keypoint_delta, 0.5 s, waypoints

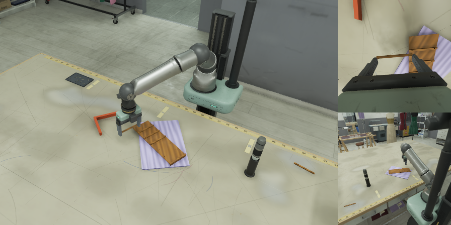R -142 951 993, -2 100 2, 77 0 63, 96. Base. Camera 1030, 3 65 76, 100 -5 0

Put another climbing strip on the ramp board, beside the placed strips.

R568519527595462398581462389 B500500500
